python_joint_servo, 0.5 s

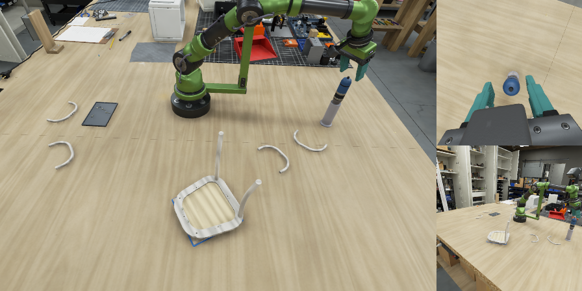R joints -57 42 39 59 -35 80 -56, 81 576 238, -19 32 -93, 87 50 0, 56. Camera 835 110 656, -68 1 -73, -2 100 3
arm.servo_j([-0.989, 0.726, 0.677, 1.033, -0.617, 1.397, -0.980])
arm.gripper.move(0.056)

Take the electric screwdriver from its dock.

arm.servo_j([-0.974, 0.744, 0.679, 1.106, -0.594, 1.295, -0.943])
